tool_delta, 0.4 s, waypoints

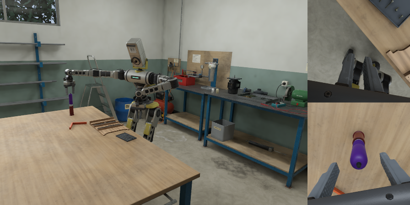R -829 477 2146, 0 100 1, 41 0 91, 74. L -109 576 1727, 0 100 0, -95 0 31, 17. Base. Camera 708, 1 25 97, 100 -3 0

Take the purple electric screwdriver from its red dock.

R501500560500500500481 L500500500
